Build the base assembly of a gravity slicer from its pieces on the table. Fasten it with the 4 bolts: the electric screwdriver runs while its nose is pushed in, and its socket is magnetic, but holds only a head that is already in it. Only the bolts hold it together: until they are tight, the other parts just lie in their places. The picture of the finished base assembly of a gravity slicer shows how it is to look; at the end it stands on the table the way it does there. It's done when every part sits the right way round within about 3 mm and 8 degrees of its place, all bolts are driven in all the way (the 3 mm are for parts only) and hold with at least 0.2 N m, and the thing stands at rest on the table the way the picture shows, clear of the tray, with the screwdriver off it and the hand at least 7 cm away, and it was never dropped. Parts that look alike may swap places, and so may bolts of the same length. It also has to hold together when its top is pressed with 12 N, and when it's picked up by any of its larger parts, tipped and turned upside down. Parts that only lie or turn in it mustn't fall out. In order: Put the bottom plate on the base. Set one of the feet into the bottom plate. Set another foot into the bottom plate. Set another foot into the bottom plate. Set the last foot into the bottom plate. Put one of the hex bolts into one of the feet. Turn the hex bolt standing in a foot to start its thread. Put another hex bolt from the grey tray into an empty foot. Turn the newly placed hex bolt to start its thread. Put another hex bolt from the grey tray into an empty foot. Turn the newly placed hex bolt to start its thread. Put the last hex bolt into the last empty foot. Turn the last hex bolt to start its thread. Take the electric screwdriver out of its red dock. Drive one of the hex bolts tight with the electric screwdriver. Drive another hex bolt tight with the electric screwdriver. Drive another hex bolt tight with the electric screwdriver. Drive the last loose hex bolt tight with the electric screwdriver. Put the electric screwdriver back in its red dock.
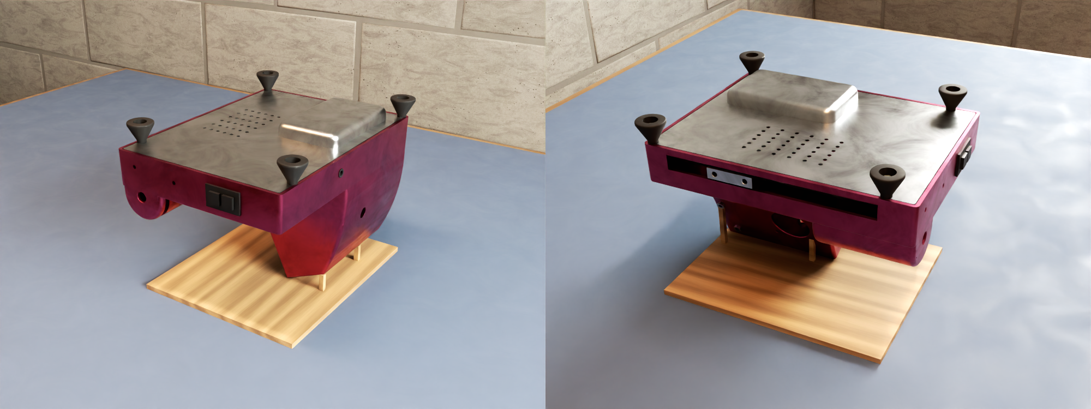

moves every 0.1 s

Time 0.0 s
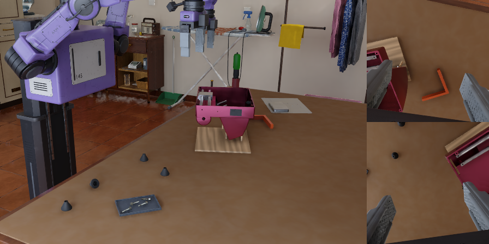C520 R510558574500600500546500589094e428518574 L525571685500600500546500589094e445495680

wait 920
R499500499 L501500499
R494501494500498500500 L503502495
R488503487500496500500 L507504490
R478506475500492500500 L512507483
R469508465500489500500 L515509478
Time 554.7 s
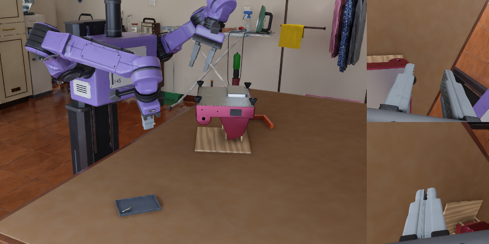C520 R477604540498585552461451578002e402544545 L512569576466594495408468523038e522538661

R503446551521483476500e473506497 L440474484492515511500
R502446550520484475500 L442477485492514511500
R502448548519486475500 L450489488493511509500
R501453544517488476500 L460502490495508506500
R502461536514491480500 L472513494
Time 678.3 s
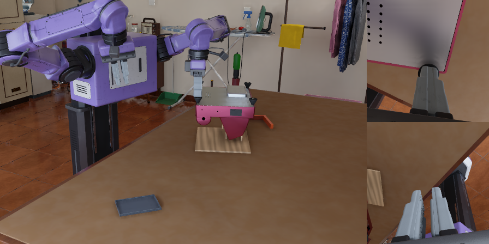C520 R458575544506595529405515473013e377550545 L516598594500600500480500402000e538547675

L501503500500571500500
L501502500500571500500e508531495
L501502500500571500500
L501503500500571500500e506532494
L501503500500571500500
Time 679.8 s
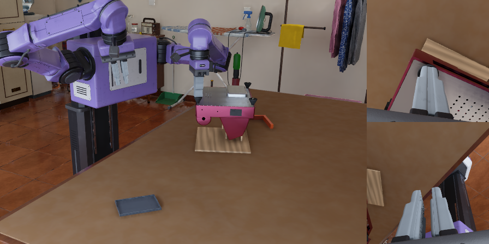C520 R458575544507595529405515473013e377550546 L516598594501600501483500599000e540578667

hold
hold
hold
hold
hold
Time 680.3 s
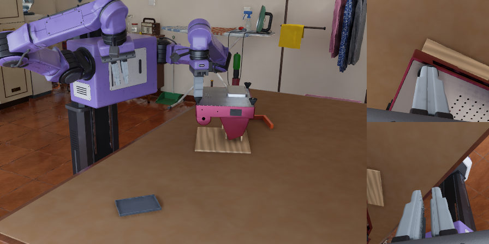C520 R458575544506595529405515473013e377550546 L515598594501600500484500599000e540578667

hold
hold
hold
hold
hold
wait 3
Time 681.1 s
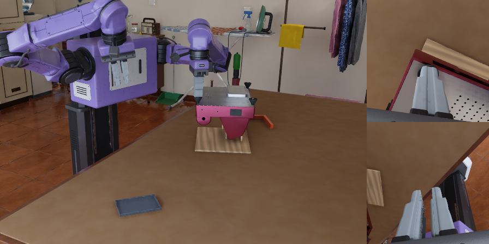C520 R458575544506595529405515473013e377550546 L515598594501600501484500599000e540578667

hold
hold
hold
hold
hold
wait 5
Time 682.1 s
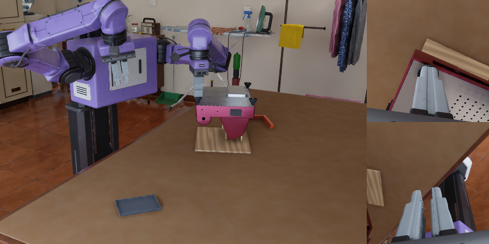C520 R458575544506595529405515473013e377550546 L515598594501600501484500599000e540578667

hold
hold
hold
hold
hold
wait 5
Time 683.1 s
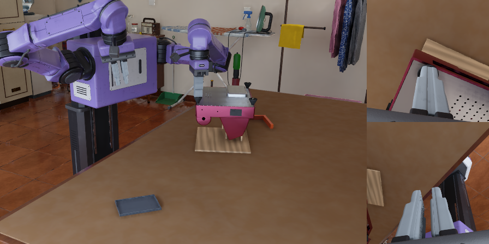C520 R458575544506595529405515473013e377550546 L515598594501600501484500599000e540578667

hold
hold
hold
hold
hold
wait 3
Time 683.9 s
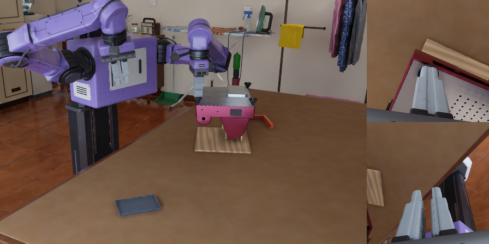C520 R458575544506595529405515473013e377550546 L515598594501600501484500599000e540578667

hold
hold
hold
hold
hold
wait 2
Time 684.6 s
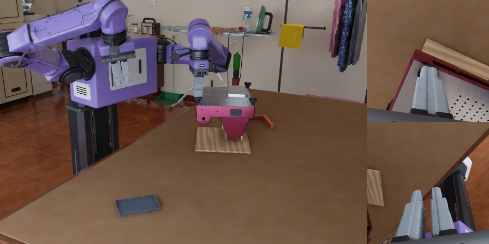C520 R458575544506595529405515473013e377550546 L515598594501600501484500599000e540578667

hold
hold
hold
hold
hold
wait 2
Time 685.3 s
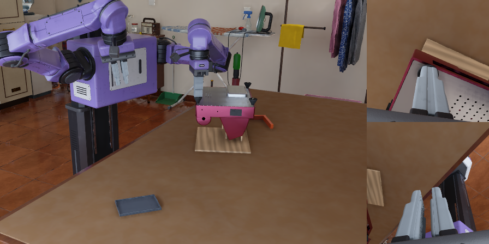C520 R458575544506595529405515473013e377550546 L515598594501600501484500599000e540578667

hold
hold
hold
hold
hold
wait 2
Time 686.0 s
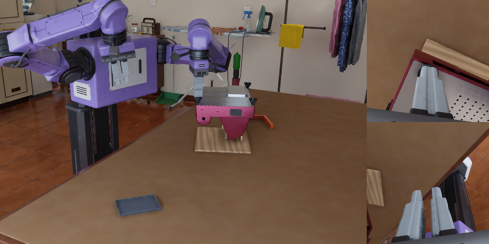C520 R458575544506595529405515473013e377550546 L515598594501600501484500599000e540578667

hold
hold
hold
hold
hold
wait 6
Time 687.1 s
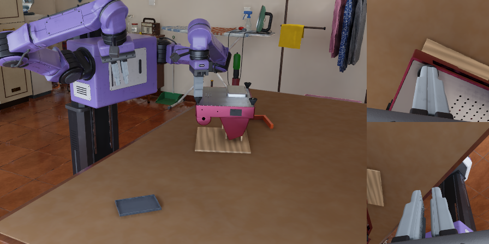C520 R458575544506595529405515473013e377550546 L515598594501600501484500599000e540578667

hold
hold
hold
hold
hold
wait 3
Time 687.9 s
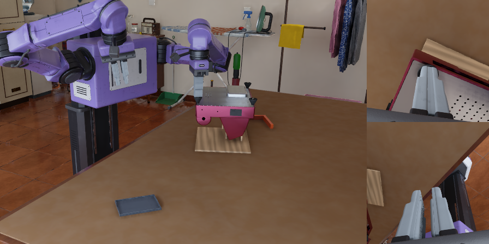C520 R458575544506595529405515473013e377550546 L515598594501600501484500599000e540578667

hold
hold
hold
hold
hold
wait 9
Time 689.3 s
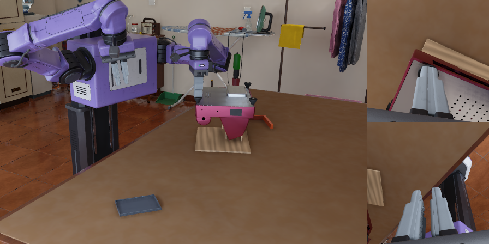C520 R458575544506595529405515473013e377550546 L515598594501600501484500599000e540578667

hold
hold
hold
hold
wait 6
L501502500
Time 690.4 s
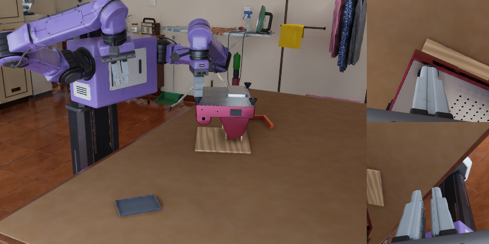C520 R458575544506595529405515473013e377550546 L515598594501600501484500599000e540578667

L501499500500499500500
L501495500500497500500
L500491500500492500500
L500490500500487500500
L500490500500483500500
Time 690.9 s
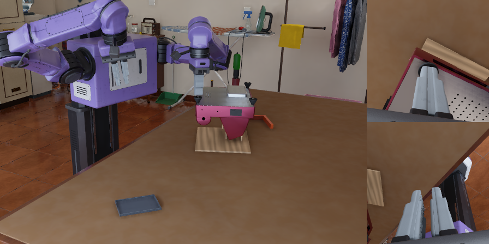C520 R458575544506595530405515473013e377550546 L516596594500600501477499597000e540575667

L500491500500481500500
L500491500500480500500
L500491500500480500500
L500492500500482500500
L500493500500485500500
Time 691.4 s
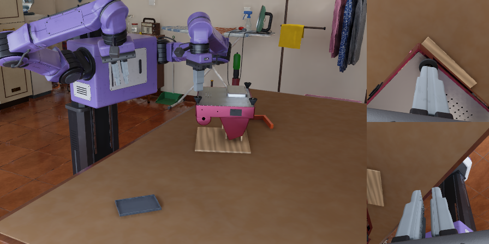C520 R458575544506595530405515473013e377550546 L516592594500600501451499587000e540569668

hold
L500498500500495500500
L500499500
hold
hold
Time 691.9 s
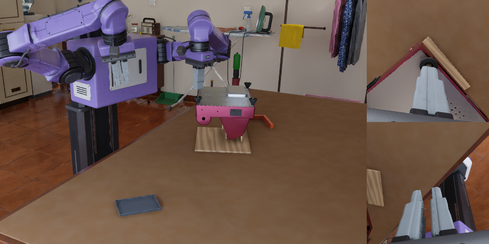C520 R458575544506595530405515473013e377550546 L516591594500600501444499583000e540567668

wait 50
R500498500 L500498501
R500492500e500492500 L500492501
R500484500e500484500 L500484501
R500474501e500474500 L500475500
R500468501e500467500 L500468500
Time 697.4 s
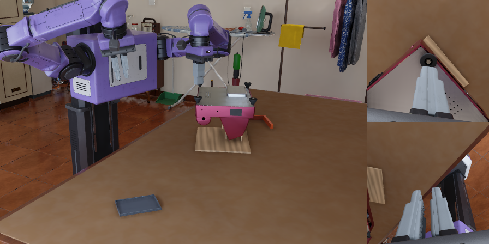C520 R458569544506595530405515473013e377546546 L516585594500600501444499583000e540563668

R500463501e500462500 L500463500
R500460500e499459499 L500460500
R500459500e499459498 L500460500e501461499
R500462500e499461497 L500462500e501463500
R500467501e498465496 L500467501e502468500
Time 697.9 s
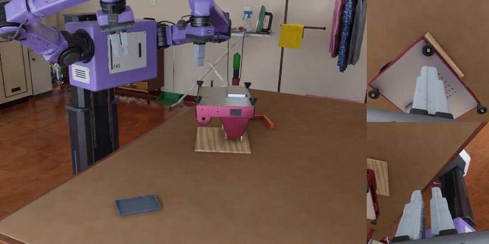C520 R458553544507595530405515473013e378530547 L516569594500600501444499583000e539547668

R500475500e498472495 L500474500
R500483500e498481494 L500483500
hold
hold
hold
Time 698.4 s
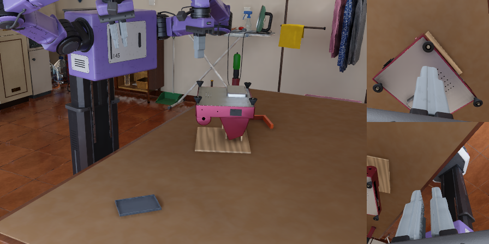C520 R458547544506595529405515473013e377523546 L516564594500600501444499583000e540540668

hold
hold
hold
hold
hold
R500500500
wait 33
L506500503500497500500
L513501506500492500500
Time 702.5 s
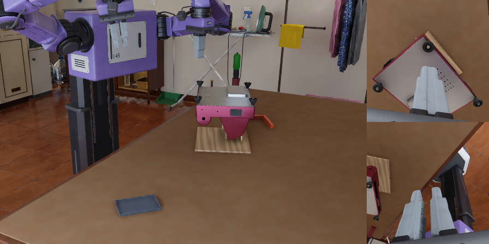C520 R458547544506595530405515473013e377523546 L516564594500600501443499582000e540540668

L526503511499484501500
L538505516499477502500
L549507522499471502500
L554508527500467502500
L556510532500465502500e514505540
